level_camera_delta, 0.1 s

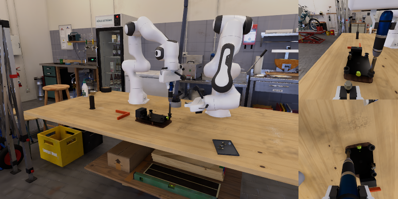R 140 224 1214, 0 100 0, -68 0 -73, 30. L 223 307 1072, -90 20 38, 39 0 92, 4. Camera 1229, 0 25 97, 100 0 0

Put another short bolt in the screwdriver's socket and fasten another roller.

R500503500500500500470 L500500500500500500496
